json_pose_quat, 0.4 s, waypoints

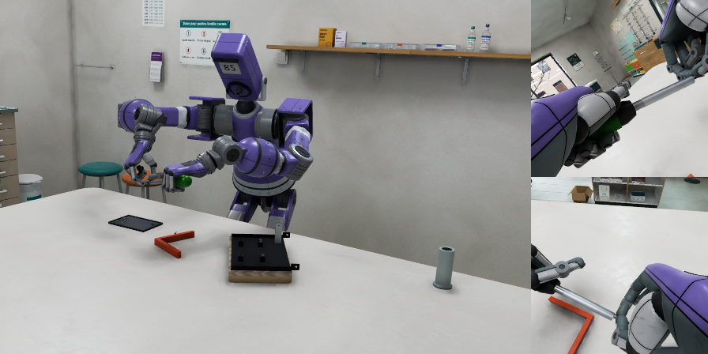R 660 -91 922, -3 49 -87, 87 -42 -26, 0, tips 16 41 106, 19 53 108, 7 45 63, -10 43 56. L 744 11 911, 28 -29 -91, -67 62 -40, 0, tips 65 -96 79, 21 -30 72, 5 -28 60, -11 -25 55. Base. Camera 2004 725 1324, -92 -31 -23, -33 94 4
{"right": {"position": [0.660, -0.091, 0.922], "rotation": [0.226, -0.836, -0.487, -0.116], "gripper": 0.000, "thumb": [0.016, 0.041, 0.106], "index": [0.019, 0.053, 0.108], "middle": [0.007, 0.045, 0.063], "ring": [-0.010, 0.043, 0.056]}, "left": {"position": [0.744, 0.011, 0.911], "rotation": [0.072, -0.391, 0.897, -0.194], "gripper": 0.000, "thumb": [0.065, -0.096, 0.079], "index": [0.021, -0.030, 0.072], "middle": [0.005, -0.028, 0.060], "ring": [-0.011, -0.025, 0.055]}, "base": [0.000, 0.000, 0.000]}

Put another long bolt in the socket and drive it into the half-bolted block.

{"right": {"position": [0.664, -0.079, 0.924], "rotation": [0.225, -0.835, -0.488, -0.118], "thumb": [0.020, 0.054, 0.096], "index": [0.022, 0.040, 0.099]}, "left": {"position": [0.742, 0.009, 0.911], "rotation": [0.073, -0.389, 0.898, -0.192], "thumb": [0.065, -0.095, 0.080], "index": [0.022, -0.031, 0.066], "middle": [0.005, -0.032, 0.059], "ring": [-0.011, -0.029, 0.051]}}
